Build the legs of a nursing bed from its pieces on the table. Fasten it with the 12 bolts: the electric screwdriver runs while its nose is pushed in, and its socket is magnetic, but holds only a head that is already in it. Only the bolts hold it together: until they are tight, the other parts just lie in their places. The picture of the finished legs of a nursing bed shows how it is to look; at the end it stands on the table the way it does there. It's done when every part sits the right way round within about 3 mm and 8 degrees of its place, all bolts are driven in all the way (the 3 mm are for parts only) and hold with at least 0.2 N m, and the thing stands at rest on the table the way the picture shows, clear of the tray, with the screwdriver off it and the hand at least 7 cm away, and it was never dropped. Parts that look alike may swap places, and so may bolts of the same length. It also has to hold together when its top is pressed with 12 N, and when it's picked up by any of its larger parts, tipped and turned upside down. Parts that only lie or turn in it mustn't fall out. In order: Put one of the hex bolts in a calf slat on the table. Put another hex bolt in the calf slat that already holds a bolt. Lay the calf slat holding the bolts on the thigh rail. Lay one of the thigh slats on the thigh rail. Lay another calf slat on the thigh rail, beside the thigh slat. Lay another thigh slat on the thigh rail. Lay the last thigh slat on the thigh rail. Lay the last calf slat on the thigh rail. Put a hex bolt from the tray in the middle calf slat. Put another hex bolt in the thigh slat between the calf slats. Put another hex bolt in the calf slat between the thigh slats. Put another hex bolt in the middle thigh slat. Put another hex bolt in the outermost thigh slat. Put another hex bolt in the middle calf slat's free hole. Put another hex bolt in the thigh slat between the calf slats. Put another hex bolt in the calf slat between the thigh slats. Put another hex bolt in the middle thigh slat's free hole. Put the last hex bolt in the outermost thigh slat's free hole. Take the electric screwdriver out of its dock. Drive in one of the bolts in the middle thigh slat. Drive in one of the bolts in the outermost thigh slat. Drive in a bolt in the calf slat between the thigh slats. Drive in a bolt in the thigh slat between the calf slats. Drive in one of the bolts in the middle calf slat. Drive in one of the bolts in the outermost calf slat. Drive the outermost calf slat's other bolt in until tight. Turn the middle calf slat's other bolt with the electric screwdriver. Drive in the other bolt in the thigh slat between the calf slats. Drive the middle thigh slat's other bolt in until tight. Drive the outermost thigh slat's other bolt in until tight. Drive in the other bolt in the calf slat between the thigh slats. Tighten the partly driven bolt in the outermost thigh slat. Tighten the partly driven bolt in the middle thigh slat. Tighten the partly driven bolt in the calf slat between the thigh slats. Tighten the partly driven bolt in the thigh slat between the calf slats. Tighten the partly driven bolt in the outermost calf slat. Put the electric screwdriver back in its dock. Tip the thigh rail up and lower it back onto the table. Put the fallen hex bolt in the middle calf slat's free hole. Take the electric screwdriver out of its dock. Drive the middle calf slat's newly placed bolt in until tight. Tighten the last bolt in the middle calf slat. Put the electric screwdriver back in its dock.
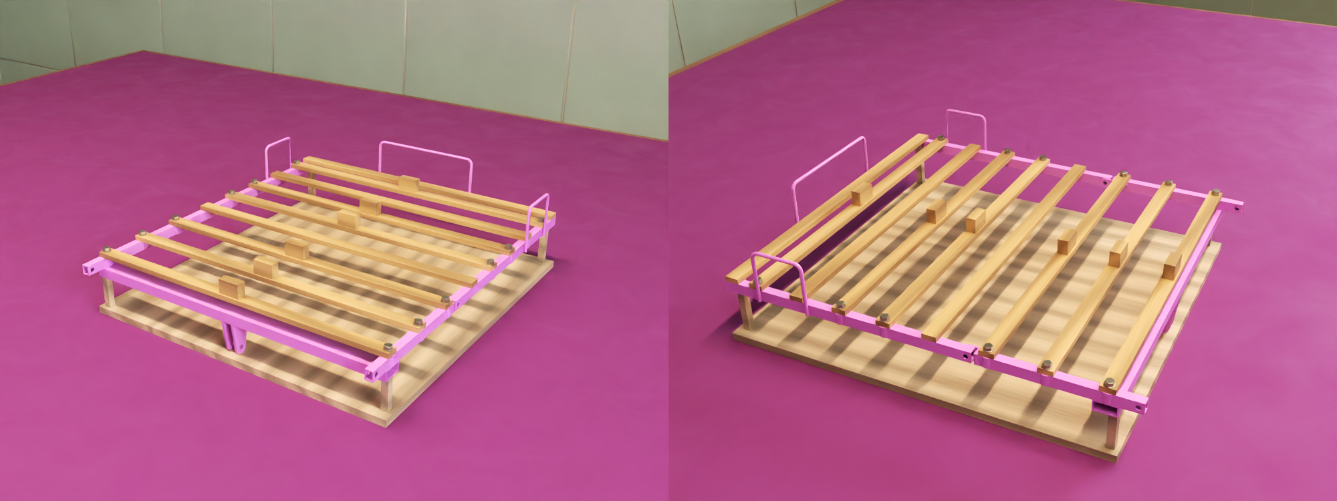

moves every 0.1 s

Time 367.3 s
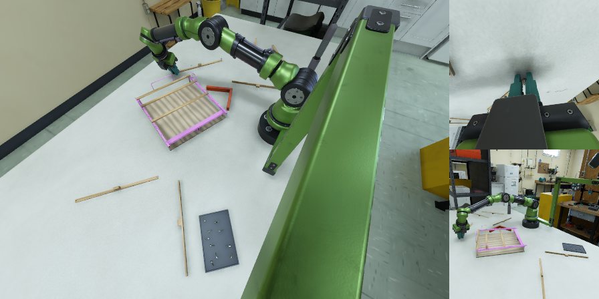C561 R434630442515591538407500536011e493558386

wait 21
R499500500
R499497500
R499493498
R498486493
R496482486
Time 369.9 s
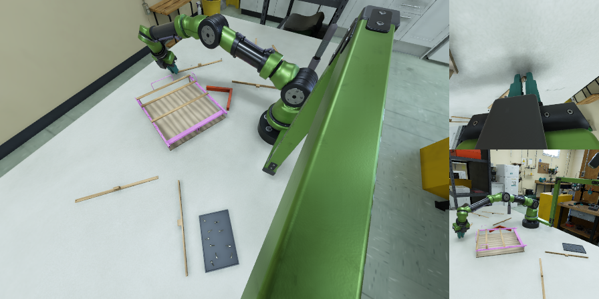C561 R434628442515591538407500536011e493556385

R495485485
R496491487
R497497492
R499499497
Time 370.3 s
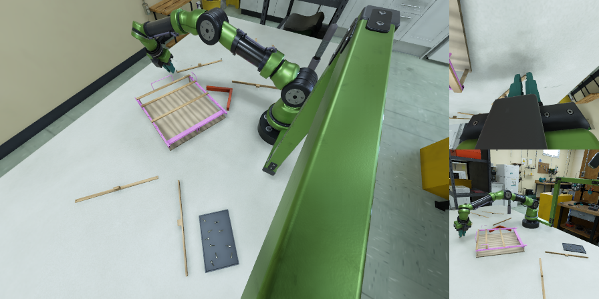C561 R432622435515591538407500535011e492552382

hold
hold
hold
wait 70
R501499501499499500521
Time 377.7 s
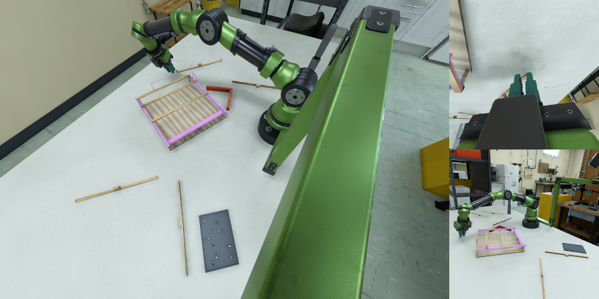C561 R432622435515591538407500535011e492552382

R505496503499497501500
R510493508498493501500
R520490513496486501500
R529488518495481501500e535463521
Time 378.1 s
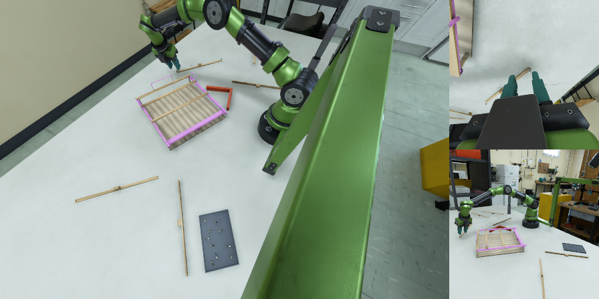C561 R436620439510593536403500525032e498544385

R534488522494477501500
R536490524493475500500
R538494524493474500500
R539499523493475499500
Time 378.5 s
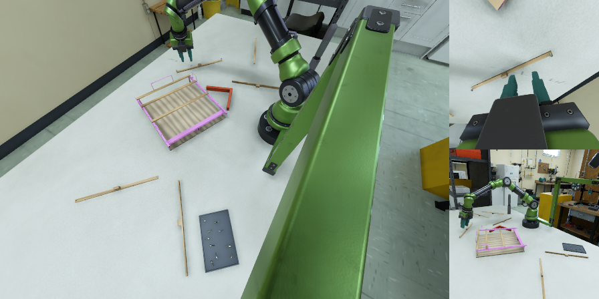C561 R454616450496596527401500485032e515532395

R537505521494477499500
R532511517495480499500
R521515512497486499500
R511518507498493499500
